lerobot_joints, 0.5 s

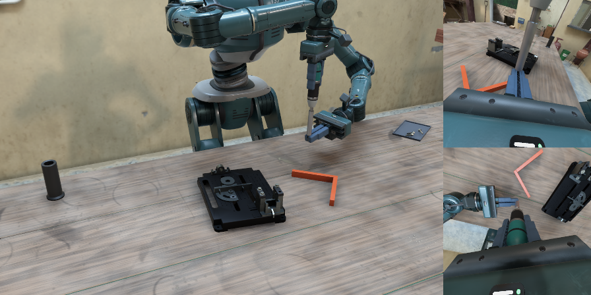R joints 95 8 -82 92 -86 98 54, 411 39 276, 1 0 -100, 50 -87 1, 30. L joints 17 44 -47 104 -55 32 -87, 410 45 106, 25 -95 -18, -97 -26 0, 3. Torso joints 396. Base. Camera 1364 -634 655, -82 34 -45, 38 92 0
{"right_j1.pos": 94.7, "right_j2.pos": 8.2, "right_j3.pos": -82.2, "right_j4.pos": 91.7, "right_j5.pos": -85.7, "right_j6.pos": 98.3, "right_j7.pos": 54.1, "right_grip.pos": 27, "left_j1.pos": 17.0, "left_j2.pos": 44.3, "left_j3.pos": -47.2, "left_j4.pos": 103.8, "left_j5.pos": -55.5, "left_j6.pos": 32.0, "left_j7.pos": -87.1, "left_grip.pos": 3, "t1.pos": 396.1, "forward.pos": 0.0, "left.pos": 0.0, "turn_left.pos": 0.0}

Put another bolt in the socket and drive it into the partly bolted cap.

{"right_j1.pos": 94.6, "right_j2.pos": 8.2, "right_j3.pos": -82.2, "right_j4.pos": 91.5, "right_j5.pos": -85.5, "right_j6.pos": 98.4, "right_j7.pos": 54.0, "right_grip.pos": 0, "left_j1.pos": 16.9, "left_j2.pos": 44.2, "left_j3.pos": -47.1, "left_j4.pos": 103.7, "left_j5.pos": -55.4, "left_j6.pos": 32.1, "left_j7.pos": -87.2, "left_grip.pos": 15, "t1.pos": 396.2, "forward.pos": 0.0, "left.pos": -0.3, "turn_left.pos": 0.0}
